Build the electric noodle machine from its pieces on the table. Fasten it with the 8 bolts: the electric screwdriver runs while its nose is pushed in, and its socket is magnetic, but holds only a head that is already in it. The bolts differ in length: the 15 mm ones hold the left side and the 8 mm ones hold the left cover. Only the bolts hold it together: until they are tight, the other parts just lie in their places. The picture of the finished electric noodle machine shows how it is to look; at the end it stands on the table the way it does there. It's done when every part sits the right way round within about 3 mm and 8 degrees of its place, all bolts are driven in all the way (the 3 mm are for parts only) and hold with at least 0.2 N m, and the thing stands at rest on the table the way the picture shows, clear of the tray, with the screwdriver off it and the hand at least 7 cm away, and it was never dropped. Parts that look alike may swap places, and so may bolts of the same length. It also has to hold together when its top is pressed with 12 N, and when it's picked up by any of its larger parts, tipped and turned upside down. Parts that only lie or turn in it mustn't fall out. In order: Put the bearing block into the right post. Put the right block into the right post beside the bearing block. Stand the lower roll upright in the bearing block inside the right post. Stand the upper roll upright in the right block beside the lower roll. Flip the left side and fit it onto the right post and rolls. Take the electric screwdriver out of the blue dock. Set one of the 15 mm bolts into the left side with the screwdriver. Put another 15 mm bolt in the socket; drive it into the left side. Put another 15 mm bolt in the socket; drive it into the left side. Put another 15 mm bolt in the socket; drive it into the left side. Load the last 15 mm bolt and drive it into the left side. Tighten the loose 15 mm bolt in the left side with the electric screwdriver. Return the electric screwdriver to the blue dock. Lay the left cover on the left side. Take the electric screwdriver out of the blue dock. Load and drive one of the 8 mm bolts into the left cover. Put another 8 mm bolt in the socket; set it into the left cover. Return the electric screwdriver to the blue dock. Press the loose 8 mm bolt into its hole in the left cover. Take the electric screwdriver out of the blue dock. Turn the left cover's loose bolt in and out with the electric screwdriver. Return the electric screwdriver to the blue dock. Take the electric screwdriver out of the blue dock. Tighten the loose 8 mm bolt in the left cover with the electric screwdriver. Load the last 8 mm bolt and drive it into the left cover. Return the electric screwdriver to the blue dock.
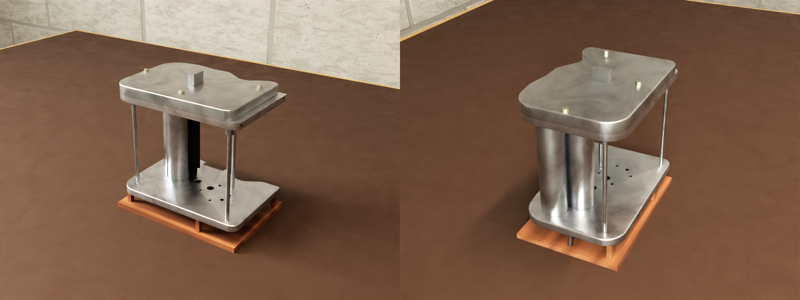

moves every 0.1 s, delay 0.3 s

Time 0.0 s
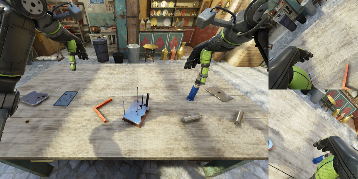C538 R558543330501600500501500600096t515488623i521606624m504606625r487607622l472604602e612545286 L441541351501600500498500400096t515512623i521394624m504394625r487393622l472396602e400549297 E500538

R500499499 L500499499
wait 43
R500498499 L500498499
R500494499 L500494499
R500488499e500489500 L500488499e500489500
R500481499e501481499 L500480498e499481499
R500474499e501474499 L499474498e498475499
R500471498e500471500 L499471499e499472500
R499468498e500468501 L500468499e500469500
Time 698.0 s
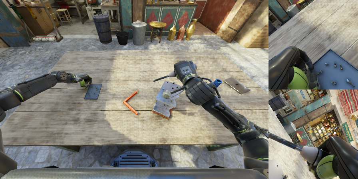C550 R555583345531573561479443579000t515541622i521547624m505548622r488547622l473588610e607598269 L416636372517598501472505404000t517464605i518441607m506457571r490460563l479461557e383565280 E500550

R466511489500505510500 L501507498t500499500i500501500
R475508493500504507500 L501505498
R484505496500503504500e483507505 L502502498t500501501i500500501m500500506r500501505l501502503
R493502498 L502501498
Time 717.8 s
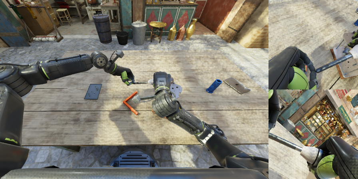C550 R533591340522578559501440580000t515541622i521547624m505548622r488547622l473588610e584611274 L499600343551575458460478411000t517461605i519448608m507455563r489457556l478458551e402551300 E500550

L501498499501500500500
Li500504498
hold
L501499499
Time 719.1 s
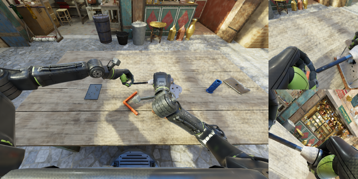C550 R536592341521578559501440580000t515541622i521547624m505548622r488547622l473588610e587612276 L502601344559577477467496406000t517461605i519448608m507455563r489457556l478458551e400551296 E500550

L501499498516492494500
L500499498517492495500e497541486
L500500498517491495500
L500500498517491495500t502496499i501503499
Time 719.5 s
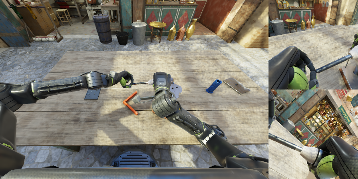C550 R533592340522578559501440580000t514541622i521547624m505548622r488547622l473588610e584611274 L499600344568574501478521405000t518460605i519448608m507455563r489457556l478458551e392562290 E500550

L501498498516491496500t500498500i501504497m500500501r500501501l500500501
L501499499510494498500i501505497
L501499499504497501500t500497499r501500500
L500499499501498502500
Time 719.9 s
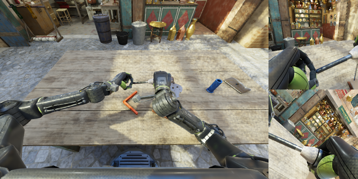C550 R533590340522578559501440580000t515541622i521547624m505548622r488547622l473588610e584611275 L499598344571564529493547412000t518459605i520449608m507455563r490457556l478458551e392581282 E500550

L499499499500498502500m500500501
Lr499500501
L498501500
Lm500500499r499500500l501500500
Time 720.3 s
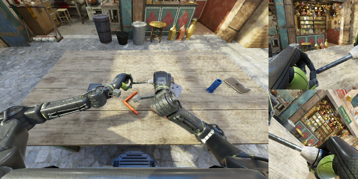C550 R536591341522578559500440580000t515541622i521547624m505548622r488547622l473588610e587611277 L502599346569564534496550414000t517459605i519450608m507455564r490457557l478458552e396584283 E500550

L498500501r500500499
L499499500l500500499
Lr500500499l500500499
Lm500499499
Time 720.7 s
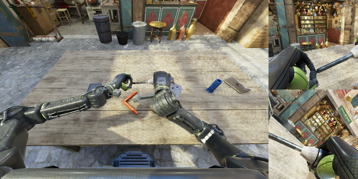C550 R533591340522578559501440580000t515541622i521547624m505548622r488547622l473588610e584611275 L498599344569564534496550413000t517459605i519450608m507456564r489457557l478458552e393583282 E500550

hold
hold
hold
hold
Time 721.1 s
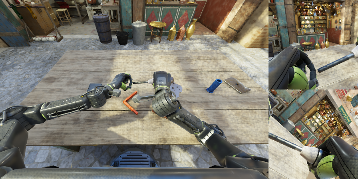C550 R533591340522578559501440580000t515541622i521547624m505548622r488547622l473588610e584611275 L498599345569564534496550413000t517459605i519450608m507455563r490457556l478458551e393583282 E500550

hold
hold
L500499499
hold
